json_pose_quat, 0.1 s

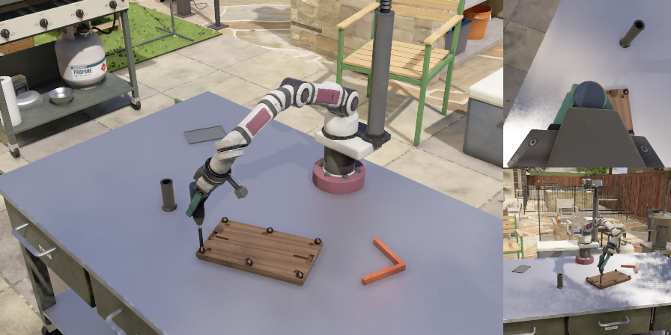R 572 -21 172, 12 -48 -87, -97 -25 0, 34. Camera 1370 1070 1114, -58 -63 -52, -72 69 -3
{"arm": {"position": [0.572, -0.021, 0.172], "rotation": [0.158, 0.765, -0.591, 0.201], "gripper": 0.034}}

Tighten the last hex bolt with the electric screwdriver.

{"arm": {"position": [0.571, -0.022, 0.172], "gripper": 0.000}}
